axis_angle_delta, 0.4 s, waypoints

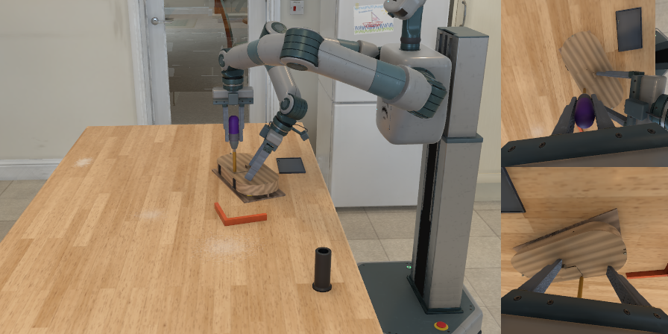R 581 90 831, 52 -8 -85, 16 99 0, 110. L 637 79 942, 0 -1 -100, -100 0 0, 34. Base. Camera 646 1947 1562, -3 -93 -36, -100 4 -1

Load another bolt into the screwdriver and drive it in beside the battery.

right position: 0.0 0.0 0.0
left position: -0.1 0.0 0.1; rotation: -0.66 -0.75 -0.01 0.1; gripper: 2.4
base: 0.0 0.0 0.0
